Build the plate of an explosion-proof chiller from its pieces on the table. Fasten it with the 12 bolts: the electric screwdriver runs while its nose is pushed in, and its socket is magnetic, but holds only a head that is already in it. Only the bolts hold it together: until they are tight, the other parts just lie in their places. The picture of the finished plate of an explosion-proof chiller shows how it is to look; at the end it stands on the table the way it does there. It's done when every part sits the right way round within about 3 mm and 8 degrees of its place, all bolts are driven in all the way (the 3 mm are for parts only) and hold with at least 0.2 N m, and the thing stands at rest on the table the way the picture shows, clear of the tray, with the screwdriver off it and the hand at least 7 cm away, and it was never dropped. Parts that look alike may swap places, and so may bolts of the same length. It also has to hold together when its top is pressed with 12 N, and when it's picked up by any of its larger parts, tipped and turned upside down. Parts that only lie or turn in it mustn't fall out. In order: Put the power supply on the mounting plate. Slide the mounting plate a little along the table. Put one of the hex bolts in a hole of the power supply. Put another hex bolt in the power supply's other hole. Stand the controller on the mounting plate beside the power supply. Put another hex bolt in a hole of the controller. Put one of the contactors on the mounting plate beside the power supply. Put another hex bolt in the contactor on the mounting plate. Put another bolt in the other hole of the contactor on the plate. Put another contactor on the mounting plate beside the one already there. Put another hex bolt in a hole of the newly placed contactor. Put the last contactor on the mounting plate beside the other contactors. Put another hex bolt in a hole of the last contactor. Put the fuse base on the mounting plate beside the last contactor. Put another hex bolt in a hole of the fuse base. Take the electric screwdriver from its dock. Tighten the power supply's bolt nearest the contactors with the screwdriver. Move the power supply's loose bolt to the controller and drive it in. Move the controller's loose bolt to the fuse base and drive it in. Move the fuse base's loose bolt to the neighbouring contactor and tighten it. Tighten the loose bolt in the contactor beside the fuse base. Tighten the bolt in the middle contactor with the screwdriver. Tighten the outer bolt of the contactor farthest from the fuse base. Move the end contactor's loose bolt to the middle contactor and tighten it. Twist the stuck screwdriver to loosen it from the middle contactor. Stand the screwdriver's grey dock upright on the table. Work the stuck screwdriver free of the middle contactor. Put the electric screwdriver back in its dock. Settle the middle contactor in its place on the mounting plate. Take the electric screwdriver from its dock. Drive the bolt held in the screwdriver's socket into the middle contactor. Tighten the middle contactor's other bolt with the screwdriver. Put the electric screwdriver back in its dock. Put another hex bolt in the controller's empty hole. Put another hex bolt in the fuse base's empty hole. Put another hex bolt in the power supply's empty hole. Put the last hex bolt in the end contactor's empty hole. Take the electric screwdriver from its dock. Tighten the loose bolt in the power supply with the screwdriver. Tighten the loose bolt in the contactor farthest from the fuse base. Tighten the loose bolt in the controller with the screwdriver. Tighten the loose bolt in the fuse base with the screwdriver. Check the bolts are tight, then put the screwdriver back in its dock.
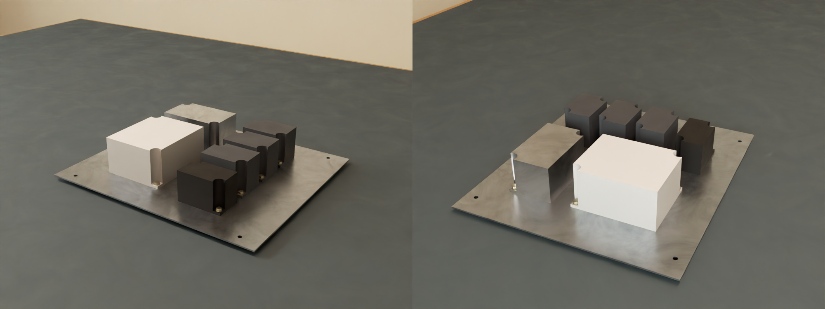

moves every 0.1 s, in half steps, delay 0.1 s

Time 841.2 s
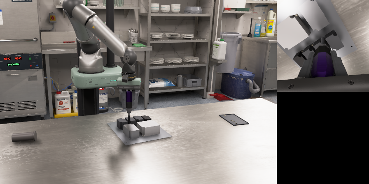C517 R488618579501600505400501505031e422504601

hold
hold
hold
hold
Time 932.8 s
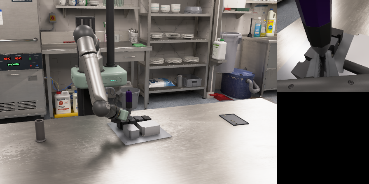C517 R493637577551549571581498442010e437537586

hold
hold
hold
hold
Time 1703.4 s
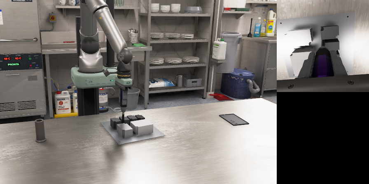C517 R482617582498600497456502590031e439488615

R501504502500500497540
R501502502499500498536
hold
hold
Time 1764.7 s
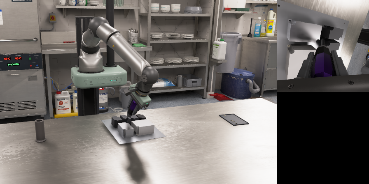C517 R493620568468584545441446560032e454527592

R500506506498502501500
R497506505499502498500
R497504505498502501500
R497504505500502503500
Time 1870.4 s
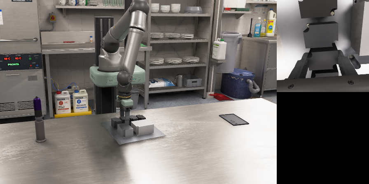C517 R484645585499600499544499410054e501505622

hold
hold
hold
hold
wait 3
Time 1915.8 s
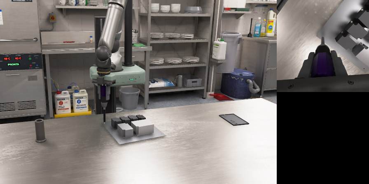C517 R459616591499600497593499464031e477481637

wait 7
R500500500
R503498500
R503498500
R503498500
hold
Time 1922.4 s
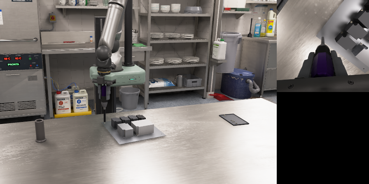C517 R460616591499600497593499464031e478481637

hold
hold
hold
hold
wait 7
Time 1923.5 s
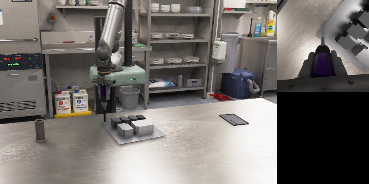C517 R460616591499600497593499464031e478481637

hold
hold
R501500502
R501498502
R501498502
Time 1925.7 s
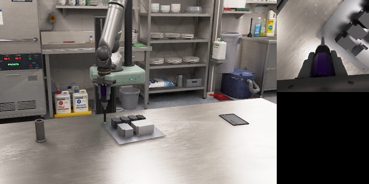C517 R460616591499600497593499464031e478481637

R498496501
hold
R500500500
hold
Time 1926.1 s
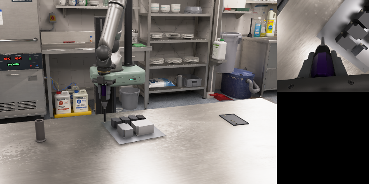C517 R460616591499600497593499464031e477480637

R499502498
hold
R500504500
hold
hold
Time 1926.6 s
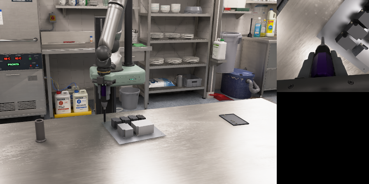C517 R459616591499600497593499464031e477481637

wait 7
R500502500
R500500500
R499498498
R499498498
hold
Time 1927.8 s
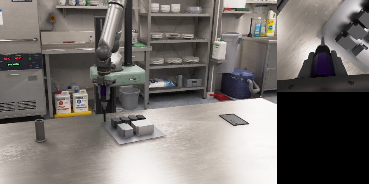C517 R459616591499600497593499464031e477481637

hold
R500500500
R500502500
hold
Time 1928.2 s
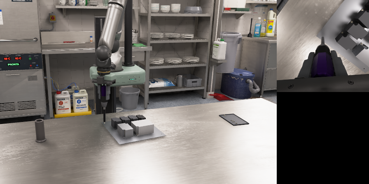C517 R459616591499600497593499464031e477481637

R500504500
hold
hold
hold
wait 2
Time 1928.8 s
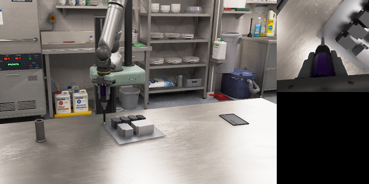C517 R459616591499600497593499464031e477481637

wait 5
R502500499
R502498499
R502498499
hold
hold
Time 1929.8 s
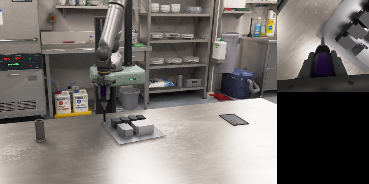C517 R459616591499600497593500464031e478481637

R500500500
R500502500
hold
R502504499
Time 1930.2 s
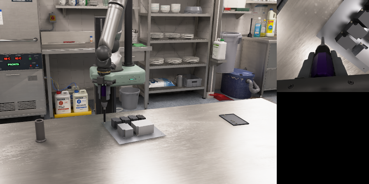C517 R459616591499600497593499464031e477481637

hold
hold
hold
hold
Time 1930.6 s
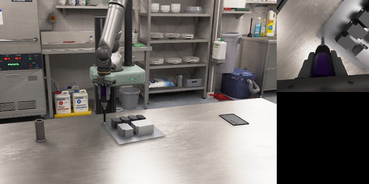C517 R460616591499600497593500464031e478481637

hold
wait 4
R501502502
R501500502e504502499
R503498503
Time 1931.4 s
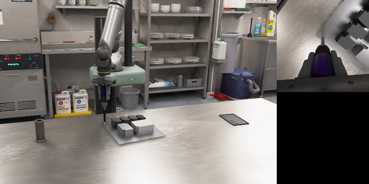C517 R460616591499600497593500464031e478481637

R503498503
hold
hold
R502502499
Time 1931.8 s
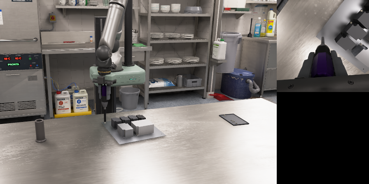C517 R460616591499600497593499464031e478481637

R500504500
hold
R500504500
hold
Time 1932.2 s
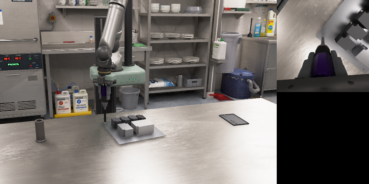C517 R460616591499600497593499464031e478481637

hold
hold
hold
hold
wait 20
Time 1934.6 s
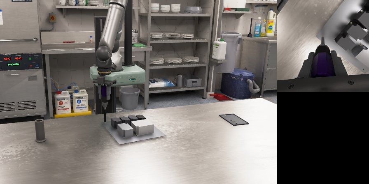C517 R460616591499600497593499464031e478481637

hold
hold
hold
hold
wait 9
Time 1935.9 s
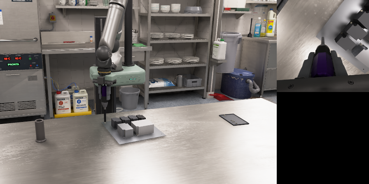C517 R460616591499600497593499464031e478481637

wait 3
R500502500
R500500500
R500498500
R500498497
hold
hold
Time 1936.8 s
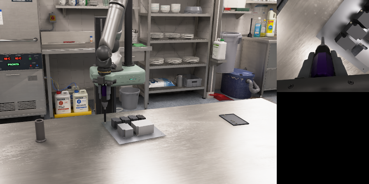C517 R460616591499600497593499464031e478481637

R500502500
R500504500
hold
hold
hold
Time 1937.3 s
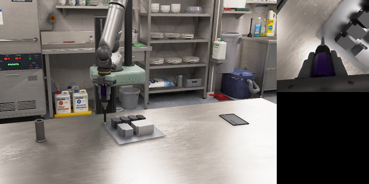C517 R460616591499600497593499464031e478481637

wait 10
R499500498
R499498498
R499498498
hold
R499500498
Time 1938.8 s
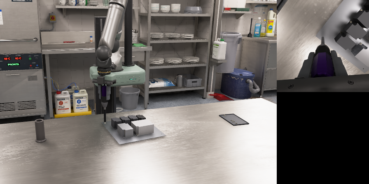C517 R460616591499600497593499464031e478481637

hold
R500502500
hold
R498504501
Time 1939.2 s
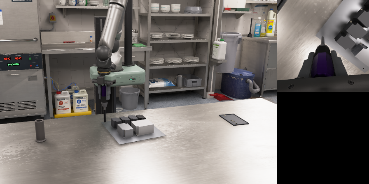C517 R460616590499600497593499464031e478481636

hold
hold
hold
hold
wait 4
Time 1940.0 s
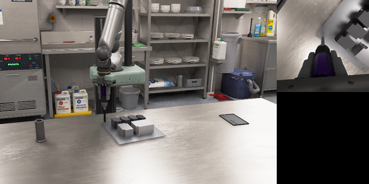C517 R460616591500600497593499465031e478481636

hold
R501502502
R501500502
R501498502
R502498499
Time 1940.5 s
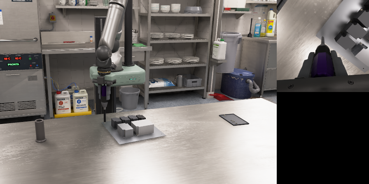C517 R460616591499600496593499464031e478481637

hold
hold
R500500500
R500502500
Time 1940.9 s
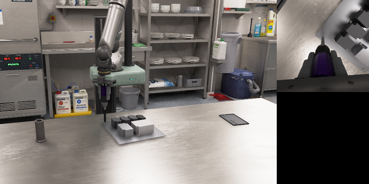C517 R460616590499600497593499464031e478481637

R500504500
hold
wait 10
R498502501
R498498504
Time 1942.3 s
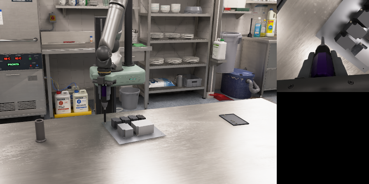C517 R460616590499600497593499464031e478481636

R498496504
hold
hold
R500502500
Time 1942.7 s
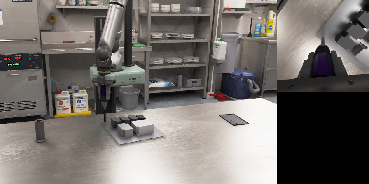C517 R460616591499600497593499464031e478481637

R500504500
hold
R500504500
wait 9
R500502500
R502500499
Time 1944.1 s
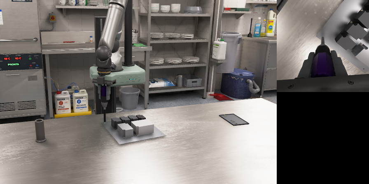C517 R460616591499600497593499464031e478481637

R502498499
R503498497
hold
R502500499
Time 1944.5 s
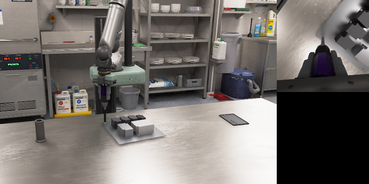C517 R460616591499600497593500465031e479481637

R501502502
R501504502
hold
hold
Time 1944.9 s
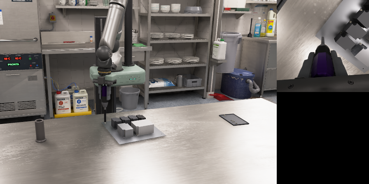C517 R460616591499600496593500464031e479481637

hold
hold
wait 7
R500500500
R498496501
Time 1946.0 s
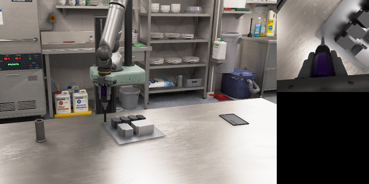C517 R460616591499600496593500464031e479481637

R498490501
R498484501
R500482500
R499484498
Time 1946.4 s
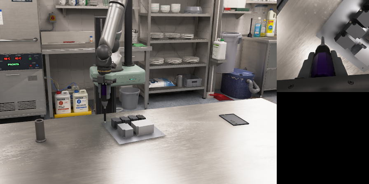C517 R460614591499600497593499465031e478480638

R499486498
R500492500
hold
hold
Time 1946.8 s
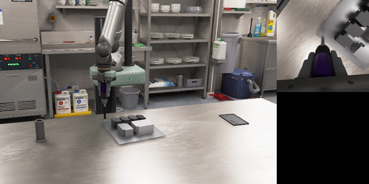C517 R460612591499600497593499465031e478479640

hold
hold
R500498500
hold
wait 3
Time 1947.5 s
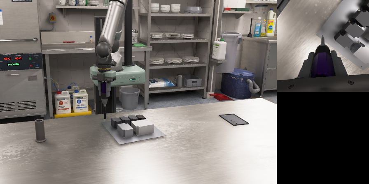C517 R460612591499600497593500464031e478479640

hold
hold
hold
hold
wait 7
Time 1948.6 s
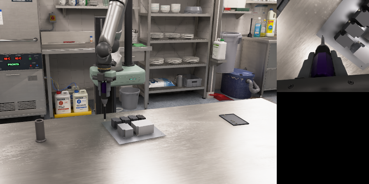C517 R460612591499600497593500464031e478479640

hold
hold
hold
hold
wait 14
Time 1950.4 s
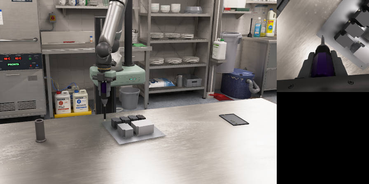C517 R460612591499600497593500464031e478479640

hold
hold
hold
hold
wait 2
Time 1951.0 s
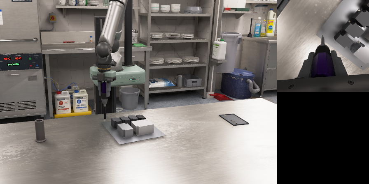C517 R460612591499600497593500464031e478479640

hold
hold
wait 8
R500496500
R500490500
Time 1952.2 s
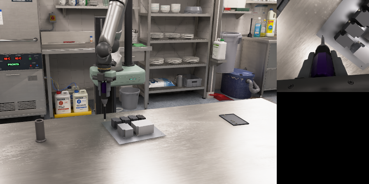C517 R460612591499600497593500464031e478479640

R498484501
R498474501
R502466499
R509462492502500499500
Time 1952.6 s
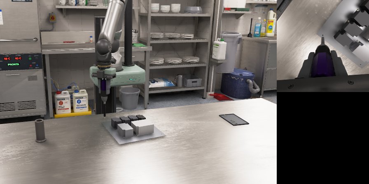C517 R460607591499600497593499464031e478477643

R520466486
R535476476504498499500
R551488465506498498500
R565498453507498496500
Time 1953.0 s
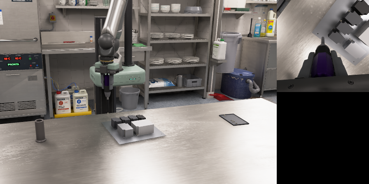C517 R467601585501600500594499465031e481477645

R567502449507498496500
R562502453507498496500e537532469
R550500463506498498500
R535500476503498497500
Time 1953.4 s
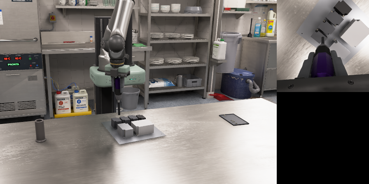C517 R480602576503600506594499466031e487482640

R520500486
R506498495502500499500
hold
hold
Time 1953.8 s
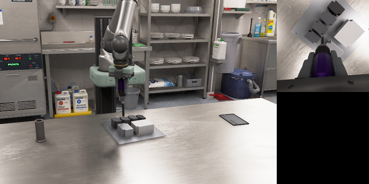C517 R483602573504600507594499467031e490484637

hold
hold
hold
hold
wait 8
